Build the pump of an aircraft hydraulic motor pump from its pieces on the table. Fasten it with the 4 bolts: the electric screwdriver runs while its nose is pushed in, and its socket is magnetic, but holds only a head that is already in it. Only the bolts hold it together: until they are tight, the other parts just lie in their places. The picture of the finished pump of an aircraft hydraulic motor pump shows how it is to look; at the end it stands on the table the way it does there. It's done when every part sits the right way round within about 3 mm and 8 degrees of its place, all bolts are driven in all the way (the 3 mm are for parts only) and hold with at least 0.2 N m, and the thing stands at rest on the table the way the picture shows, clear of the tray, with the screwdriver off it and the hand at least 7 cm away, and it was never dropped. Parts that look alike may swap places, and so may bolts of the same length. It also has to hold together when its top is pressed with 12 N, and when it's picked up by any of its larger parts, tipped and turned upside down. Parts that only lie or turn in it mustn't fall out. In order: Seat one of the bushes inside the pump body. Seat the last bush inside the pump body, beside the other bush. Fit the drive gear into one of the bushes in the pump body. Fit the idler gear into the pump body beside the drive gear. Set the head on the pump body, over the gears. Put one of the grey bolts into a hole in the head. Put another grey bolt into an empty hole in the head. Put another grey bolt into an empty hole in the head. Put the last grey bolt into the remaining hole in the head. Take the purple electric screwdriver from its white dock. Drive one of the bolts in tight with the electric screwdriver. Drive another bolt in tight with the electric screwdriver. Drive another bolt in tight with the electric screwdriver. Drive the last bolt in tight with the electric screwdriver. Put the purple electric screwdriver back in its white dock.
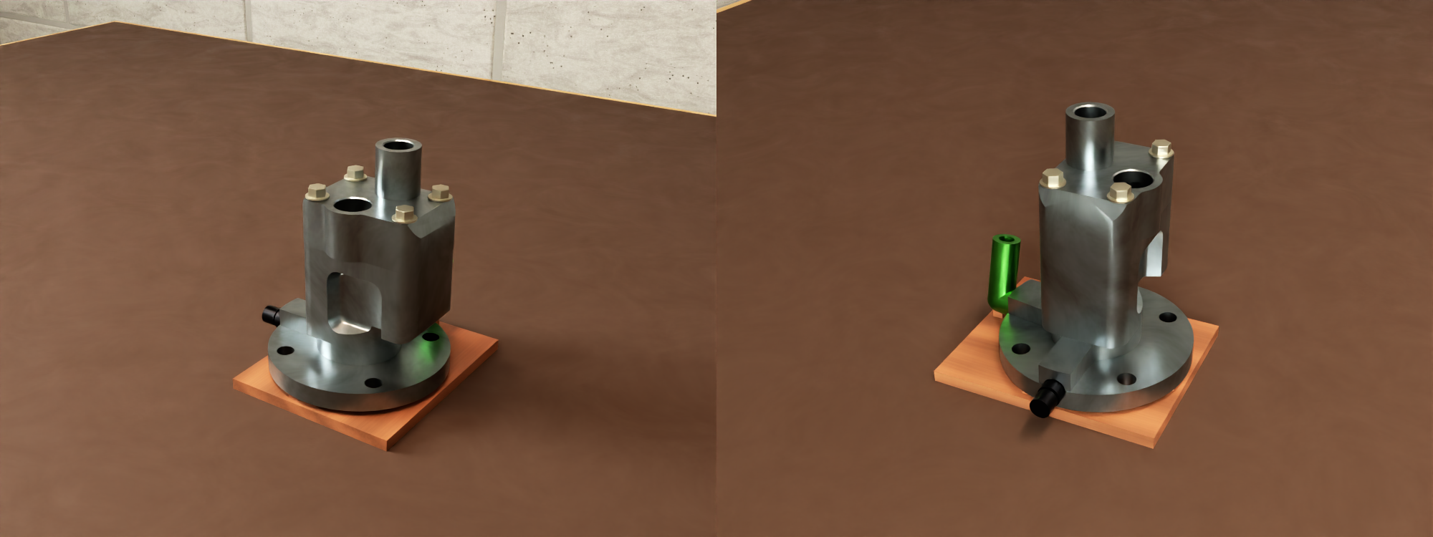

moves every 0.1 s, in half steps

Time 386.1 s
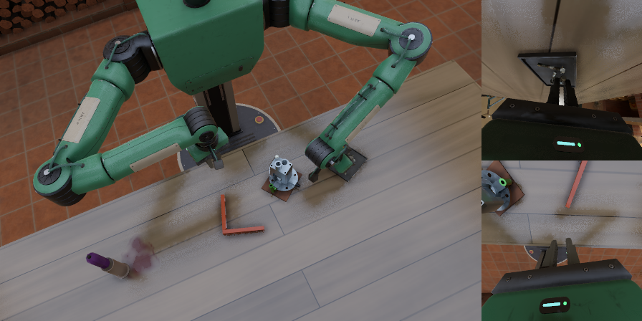C563 R461733367500600500418500443018e375682333 L571764383555577532450500587009e600678422

hold
hold
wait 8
L498494501
L496482502498500501500
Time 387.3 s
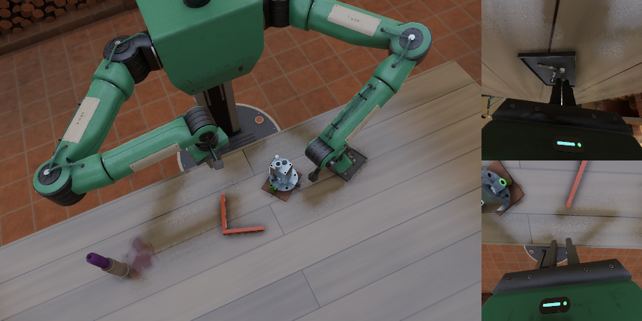C563 R461733367500600500418500443018e375682333 L571763383555577532450500587004e600678422

L494464501496500506500
L488444498491502519500
L481428495487502534500
L466416487481502547500e535466570
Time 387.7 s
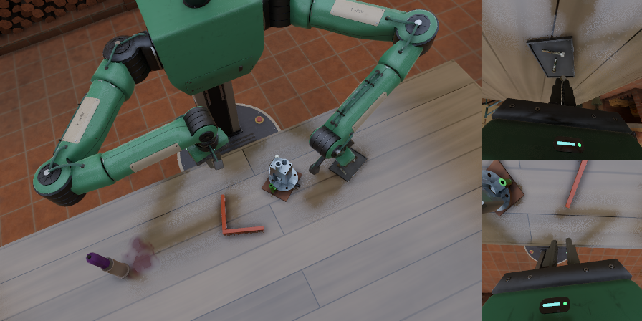C563 R461733367500600500418500443018e375682333 L569753382545585527451498587004e605673430

L451416478476502556500
L438428472473502558500
L428444470473502558500
L420456467473502558500e516514537
